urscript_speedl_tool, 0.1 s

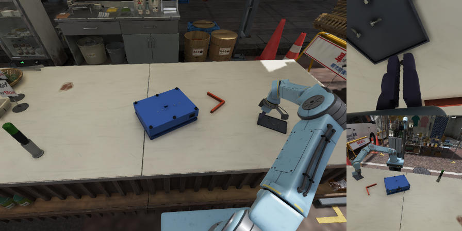R 490 662 637, -5 100 5, -71 0 -70, 6. Base. Camera 701, 0 72 70, 100 0 0

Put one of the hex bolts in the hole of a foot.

speedl(in_tool([-0.112, 0.167, -0.087, -0.07, 0.68, 1.12]), a=5)
rq_move(255)
set_base([0.000, 0.000, 0.00])
